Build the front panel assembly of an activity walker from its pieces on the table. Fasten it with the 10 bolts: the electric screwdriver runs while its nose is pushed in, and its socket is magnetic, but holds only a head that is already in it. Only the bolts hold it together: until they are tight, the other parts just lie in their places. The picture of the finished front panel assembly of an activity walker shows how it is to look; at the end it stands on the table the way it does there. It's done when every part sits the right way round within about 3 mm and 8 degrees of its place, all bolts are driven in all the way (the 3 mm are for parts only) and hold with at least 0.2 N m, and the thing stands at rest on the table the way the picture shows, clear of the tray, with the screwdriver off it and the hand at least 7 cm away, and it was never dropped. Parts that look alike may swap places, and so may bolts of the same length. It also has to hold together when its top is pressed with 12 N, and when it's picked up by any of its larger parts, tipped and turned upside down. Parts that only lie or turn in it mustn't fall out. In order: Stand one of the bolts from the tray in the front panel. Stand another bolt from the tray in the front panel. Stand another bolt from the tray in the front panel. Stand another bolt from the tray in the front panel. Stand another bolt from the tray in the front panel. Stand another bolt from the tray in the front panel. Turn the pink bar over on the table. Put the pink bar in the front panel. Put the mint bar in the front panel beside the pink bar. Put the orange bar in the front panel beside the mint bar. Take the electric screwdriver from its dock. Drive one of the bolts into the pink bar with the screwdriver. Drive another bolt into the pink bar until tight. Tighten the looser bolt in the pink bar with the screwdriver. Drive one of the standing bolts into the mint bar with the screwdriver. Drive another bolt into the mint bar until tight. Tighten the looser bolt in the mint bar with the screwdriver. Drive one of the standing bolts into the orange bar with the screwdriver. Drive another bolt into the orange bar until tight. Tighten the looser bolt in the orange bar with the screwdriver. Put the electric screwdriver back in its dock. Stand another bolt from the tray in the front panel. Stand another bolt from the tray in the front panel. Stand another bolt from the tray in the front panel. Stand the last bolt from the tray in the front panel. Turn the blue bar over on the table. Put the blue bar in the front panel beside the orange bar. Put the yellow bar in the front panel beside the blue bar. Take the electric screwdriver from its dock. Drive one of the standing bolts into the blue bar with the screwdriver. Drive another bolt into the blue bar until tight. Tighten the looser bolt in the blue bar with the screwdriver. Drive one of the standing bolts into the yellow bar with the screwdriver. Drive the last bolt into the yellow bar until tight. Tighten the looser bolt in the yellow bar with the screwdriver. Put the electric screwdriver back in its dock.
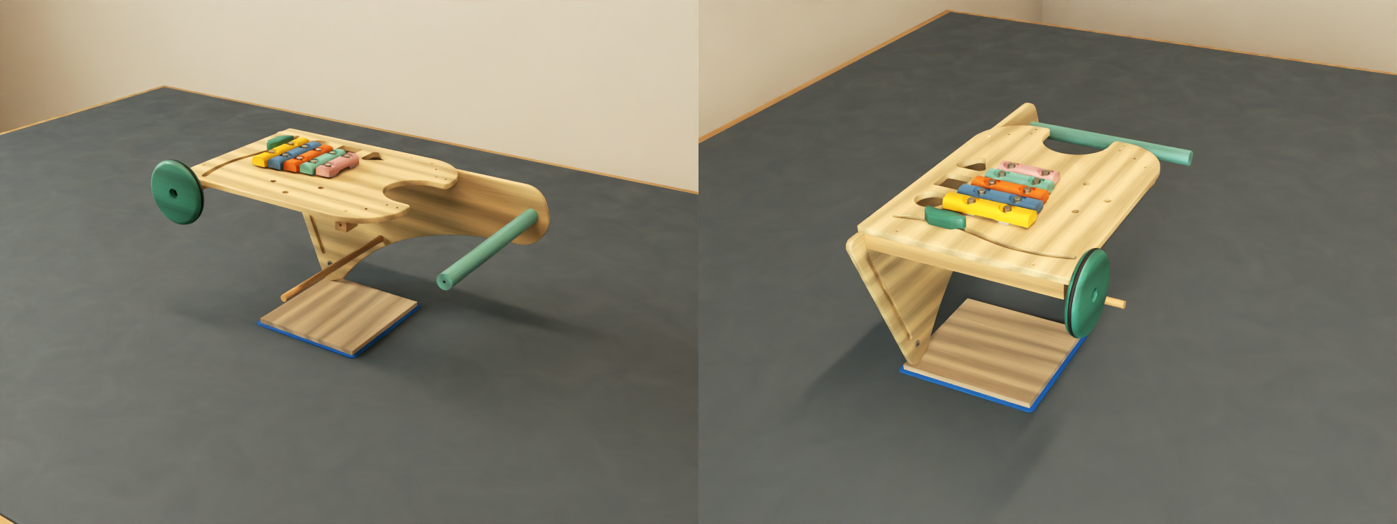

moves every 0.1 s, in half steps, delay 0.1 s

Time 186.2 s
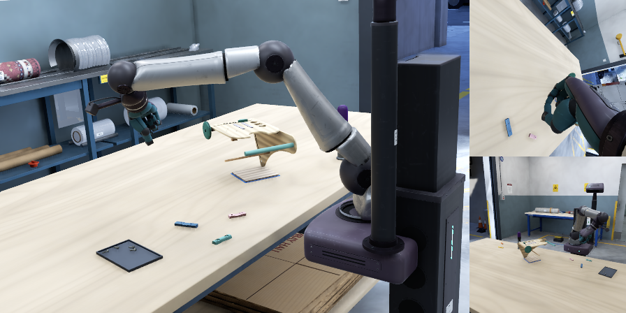C516 R446598631535593509473501596000t518540606i519552608m506545563r490543556l478542551e527545601

R551486625510468482500
R550494623510468482500
R552500622508476487500
R553500623
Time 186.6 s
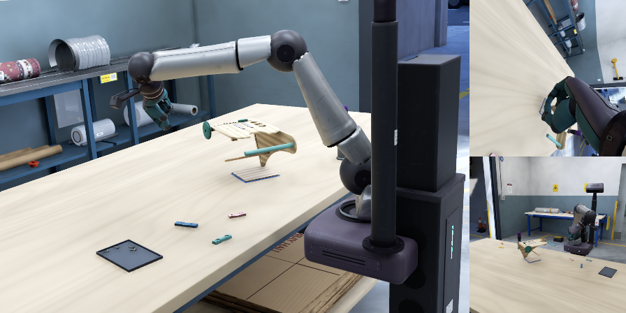C516 R454594653542588520455501589000t518540606i519552608m506545563r490543556l478542551e536540607

R554502625
R555502627500500500500
R555506624
R554508622
